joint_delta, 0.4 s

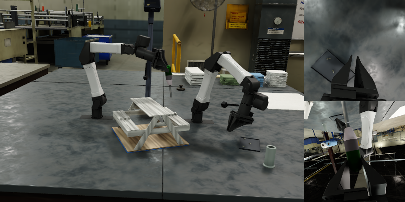R joints 83 -16 106 14 97 2, 132 112 315, 24 94 -25, -97 25 0, 35. L joints -40 16 104 66 74 66, 341 428 64, 11 -27 -96, -95 -30 -2, 14. Camera 1751 82 589, -96 -3 -27, -4 100 3

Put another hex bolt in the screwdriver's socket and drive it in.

R500500500500500500490 L485563425478595749501
